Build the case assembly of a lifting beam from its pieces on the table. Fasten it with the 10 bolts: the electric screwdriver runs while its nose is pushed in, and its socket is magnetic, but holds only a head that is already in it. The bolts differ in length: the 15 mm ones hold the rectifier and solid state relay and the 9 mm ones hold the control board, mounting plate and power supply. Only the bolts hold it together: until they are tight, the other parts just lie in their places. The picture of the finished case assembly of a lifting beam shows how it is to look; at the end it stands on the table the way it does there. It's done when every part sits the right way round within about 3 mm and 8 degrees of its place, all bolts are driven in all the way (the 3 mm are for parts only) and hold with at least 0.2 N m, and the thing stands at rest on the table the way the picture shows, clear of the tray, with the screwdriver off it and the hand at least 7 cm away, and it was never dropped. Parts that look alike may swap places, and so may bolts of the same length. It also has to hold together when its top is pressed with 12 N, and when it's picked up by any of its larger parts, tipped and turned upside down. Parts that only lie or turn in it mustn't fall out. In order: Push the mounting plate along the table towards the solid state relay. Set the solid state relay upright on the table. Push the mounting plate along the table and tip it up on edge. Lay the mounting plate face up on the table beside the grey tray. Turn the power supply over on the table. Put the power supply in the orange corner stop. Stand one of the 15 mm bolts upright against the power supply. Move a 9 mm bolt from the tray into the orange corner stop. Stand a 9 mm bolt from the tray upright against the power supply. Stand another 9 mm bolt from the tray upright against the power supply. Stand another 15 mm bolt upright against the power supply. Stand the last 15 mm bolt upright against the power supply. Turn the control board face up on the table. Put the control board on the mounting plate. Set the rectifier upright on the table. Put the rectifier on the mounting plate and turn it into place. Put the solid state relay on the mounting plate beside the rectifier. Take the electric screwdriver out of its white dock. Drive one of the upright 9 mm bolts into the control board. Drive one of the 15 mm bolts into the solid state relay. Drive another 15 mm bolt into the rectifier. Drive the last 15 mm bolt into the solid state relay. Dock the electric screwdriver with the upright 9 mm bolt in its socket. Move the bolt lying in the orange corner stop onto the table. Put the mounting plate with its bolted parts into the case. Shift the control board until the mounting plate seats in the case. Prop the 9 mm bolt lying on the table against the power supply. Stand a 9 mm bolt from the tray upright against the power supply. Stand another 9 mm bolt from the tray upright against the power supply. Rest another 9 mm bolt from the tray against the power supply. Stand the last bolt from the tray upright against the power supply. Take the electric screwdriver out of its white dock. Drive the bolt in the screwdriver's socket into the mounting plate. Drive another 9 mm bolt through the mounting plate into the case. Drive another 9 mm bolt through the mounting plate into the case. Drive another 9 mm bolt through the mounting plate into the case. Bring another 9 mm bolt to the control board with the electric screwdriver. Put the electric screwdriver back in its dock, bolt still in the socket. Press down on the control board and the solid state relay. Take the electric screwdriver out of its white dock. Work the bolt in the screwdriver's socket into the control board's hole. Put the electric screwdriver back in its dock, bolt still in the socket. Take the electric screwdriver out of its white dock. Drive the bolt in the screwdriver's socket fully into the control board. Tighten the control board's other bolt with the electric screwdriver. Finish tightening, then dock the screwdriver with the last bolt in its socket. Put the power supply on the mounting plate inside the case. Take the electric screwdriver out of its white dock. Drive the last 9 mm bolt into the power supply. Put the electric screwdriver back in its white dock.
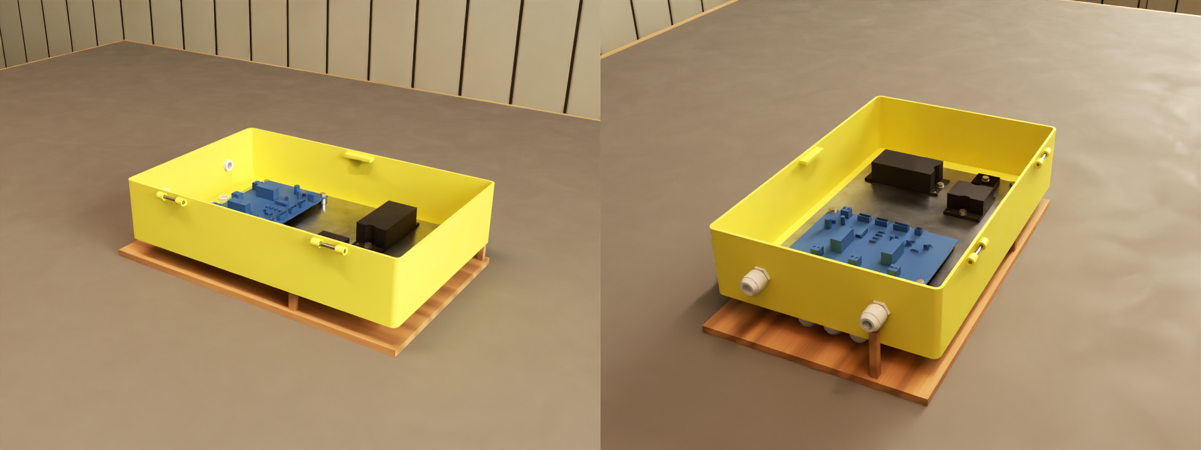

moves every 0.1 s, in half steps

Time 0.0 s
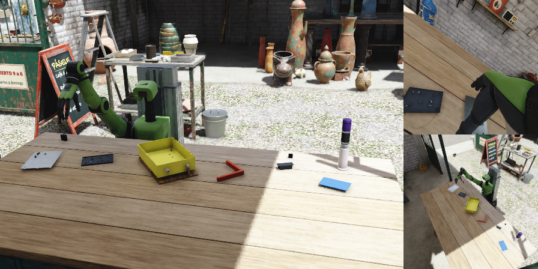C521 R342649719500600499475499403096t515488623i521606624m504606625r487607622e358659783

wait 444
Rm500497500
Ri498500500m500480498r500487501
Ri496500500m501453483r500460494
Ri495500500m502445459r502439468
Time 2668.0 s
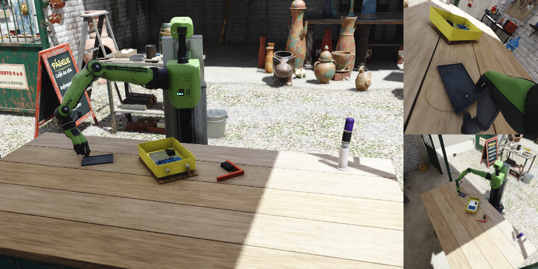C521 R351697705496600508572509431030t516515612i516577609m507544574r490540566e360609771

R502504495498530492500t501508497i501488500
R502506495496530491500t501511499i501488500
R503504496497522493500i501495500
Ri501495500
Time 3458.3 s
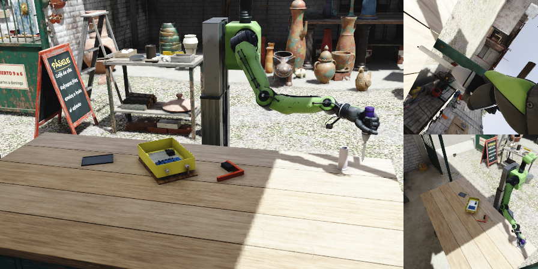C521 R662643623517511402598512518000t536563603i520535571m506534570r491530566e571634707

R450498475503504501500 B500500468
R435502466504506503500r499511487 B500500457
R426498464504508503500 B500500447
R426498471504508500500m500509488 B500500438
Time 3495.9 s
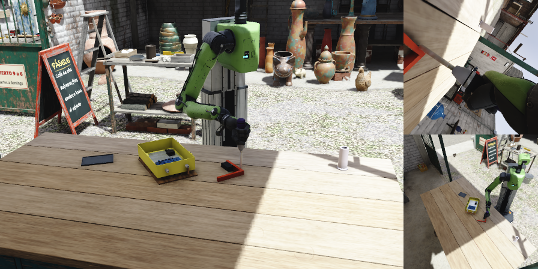C521 R535661648485511402599510486000t536563603i520535571m505534570r491530566e476653757

hold
hold
hold
hold
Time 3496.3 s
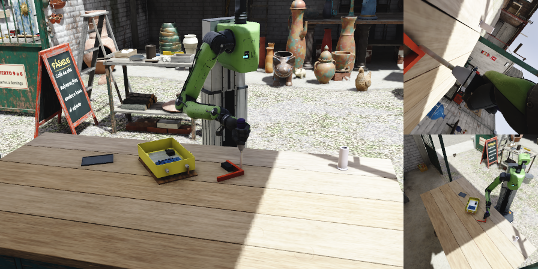C521 R535661648485511402599510486000t536563603i520535571m505534570r491530566e476653757

hold
hold
hold
hold
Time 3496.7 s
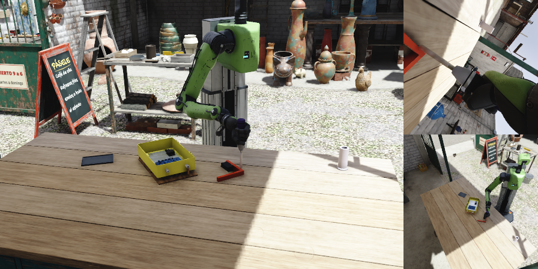C521 R535661648485511402599510486000t536563603i520535571m505534570r491530566e476653757

R494498505
R491498504
R490498502498498505500
R490500502
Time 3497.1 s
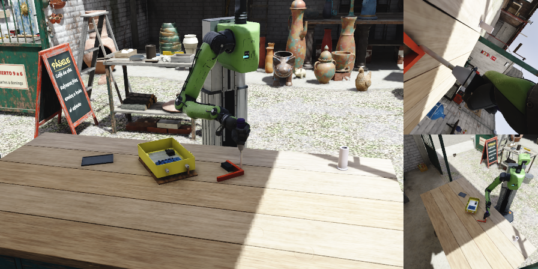C521 R535660647485511402599510487000t536563603i520535571m505534570r491530566e475652756

hold
Rm500509488
R493500503499498507500r500511486
hold
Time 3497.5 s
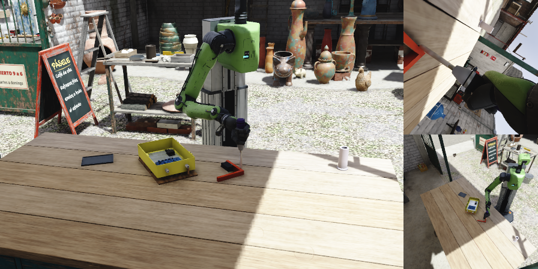C521 R535660647485511402599509486000t536563603i520535571m506534570r491530566e475652756

hold
hold
Rr499511486
hold
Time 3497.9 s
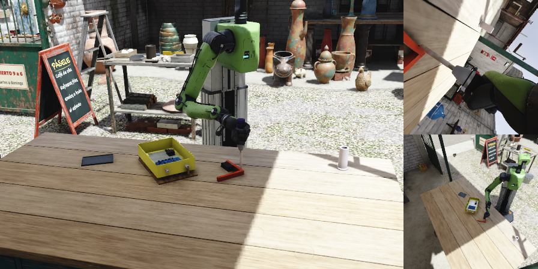C521 R535660647485511402599510486000t536563603i520535571m506534570r492530566e475652756

hold
hold
hold
hold
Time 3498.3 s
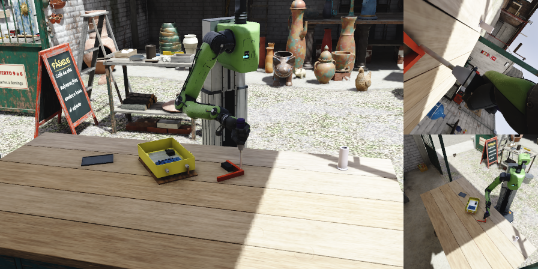C521 R535660647485511402599510486000t536563603i520535571m506534570r491530566e475652756

Rr498511486
hold
hold
hold
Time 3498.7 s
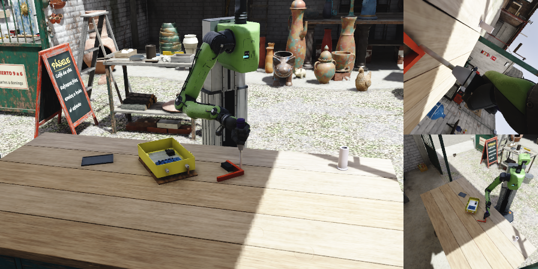C521 R535660648485511402599510486000t536563603i520535571m506534570r491530566e475652756

Ri501510484
hold
hold
hold
